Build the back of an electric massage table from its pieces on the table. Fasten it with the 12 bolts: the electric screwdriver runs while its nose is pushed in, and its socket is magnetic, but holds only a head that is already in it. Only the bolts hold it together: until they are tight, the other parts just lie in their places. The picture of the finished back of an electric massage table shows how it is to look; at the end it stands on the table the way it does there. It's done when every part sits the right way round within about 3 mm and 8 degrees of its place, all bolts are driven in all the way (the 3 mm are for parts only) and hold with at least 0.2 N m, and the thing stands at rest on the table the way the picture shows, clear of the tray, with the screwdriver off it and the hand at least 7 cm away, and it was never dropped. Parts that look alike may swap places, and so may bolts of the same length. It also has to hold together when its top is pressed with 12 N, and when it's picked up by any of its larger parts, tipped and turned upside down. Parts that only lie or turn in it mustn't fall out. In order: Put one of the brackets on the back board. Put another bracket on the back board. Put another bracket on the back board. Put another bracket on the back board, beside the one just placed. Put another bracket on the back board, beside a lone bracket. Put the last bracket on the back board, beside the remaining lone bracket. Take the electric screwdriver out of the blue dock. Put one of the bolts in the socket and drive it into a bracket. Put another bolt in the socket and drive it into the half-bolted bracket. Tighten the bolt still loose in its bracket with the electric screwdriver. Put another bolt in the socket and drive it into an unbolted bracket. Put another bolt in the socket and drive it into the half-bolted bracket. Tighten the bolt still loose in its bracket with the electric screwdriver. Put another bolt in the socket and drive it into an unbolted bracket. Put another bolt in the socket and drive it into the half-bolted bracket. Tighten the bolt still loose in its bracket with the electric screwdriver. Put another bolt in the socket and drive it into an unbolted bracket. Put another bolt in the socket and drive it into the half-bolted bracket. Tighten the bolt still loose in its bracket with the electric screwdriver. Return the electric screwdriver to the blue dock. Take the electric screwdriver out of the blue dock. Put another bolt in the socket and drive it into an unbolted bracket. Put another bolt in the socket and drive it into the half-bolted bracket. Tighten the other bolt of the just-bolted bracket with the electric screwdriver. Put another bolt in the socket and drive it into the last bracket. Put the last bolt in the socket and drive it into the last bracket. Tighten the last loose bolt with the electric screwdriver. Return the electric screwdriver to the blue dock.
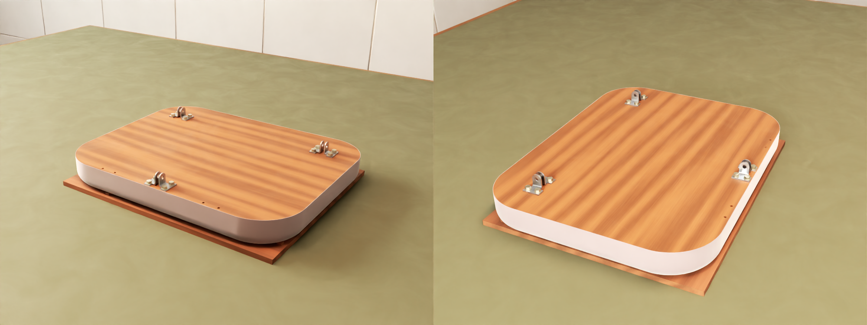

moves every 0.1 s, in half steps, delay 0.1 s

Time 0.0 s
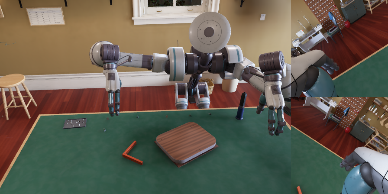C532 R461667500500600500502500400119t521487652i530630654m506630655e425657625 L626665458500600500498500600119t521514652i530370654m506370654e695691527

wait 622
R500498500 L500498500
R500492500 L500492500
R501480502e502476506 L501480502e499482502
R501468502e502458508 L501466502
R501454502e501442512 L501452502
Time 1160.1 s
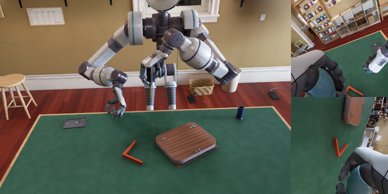C532 R438722553434555448573532440000t524544633i527572635m508554593e384707679 L507656540498600500592502540021t524462653i535422654m508420654e616668577

R403522533556502501500 L612516521502508499500
R402520529553500496500 L610524522502508499500
R402522527552498492500e457424495 L605534521501508498500
R400522528549496489500 L600544518501508498500
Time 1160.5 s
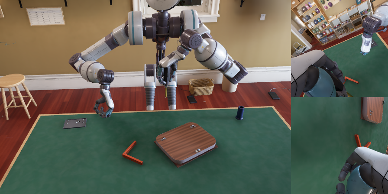C532 R416728561435571473574553459000t524544633i527572635m508554593e369684675 L531661544498600500594502534021t525462653i534421654m508420654e639674590

R400524529546494485500 L594556516502508499500
R399528532540494481500e475446513 L589566513502506499500
R401530531537492477500 L580572513502506499500
R403532533532490475500 L574578513501508498500e551542571
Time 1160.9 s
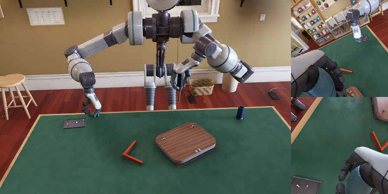C532 R399734568444582490582553476000t524544633i527572635m508554593e365675677 L548671547498600500595502530021t525462653i534421654m508420654e651679601

R401532531528488472500 L566584513501508498500
R399536534524488466500e500498515 L555592510501508498500
R399536534517488464500 L543598507502508499500
R401538533512486461500 L535602505500508500500t500474491
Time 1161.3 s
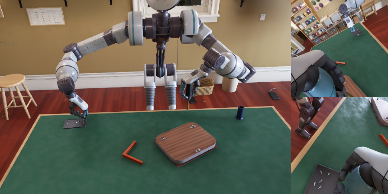C532 R378741576467594502594533494000t524544633i527572635m508554593e363671682 L561692549498600501597501524021t525462653i534421654m508420654e662688619

R407540530506486463500 L529602507499506498500
R418538525503488466500 L522592504499506498500
R435536520501490473500 L513576503
R456528512499492482500 L506554500500504500500
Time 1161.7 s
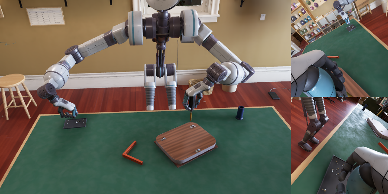C532 R362749582491600502600508504000t524544633i527572635m508554593e365676680 L566711550499600501598501520021t524462653i534422654m508420654e665694628

R475518507499496490500 L504532499
R489510505501498496500 L502514499
hold
hold
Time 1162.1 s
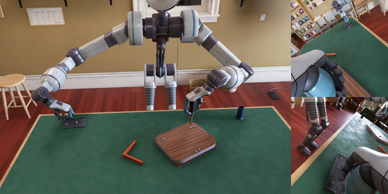C532 R359752582497600501600503506000t524544633i527572635m508554593e366678679 L566716550499600501598501519021t524462653i534422654m508420654e665695630

hold
hold
hold
hold
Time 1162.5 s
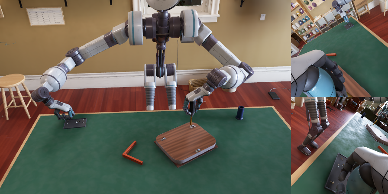C532 R359752582497600502600503506000t524544633i527572635m508554593e366678679 L566716550499600501598501519021t524462653i534422654m508420654e665695630

hold
hold
hold
hold
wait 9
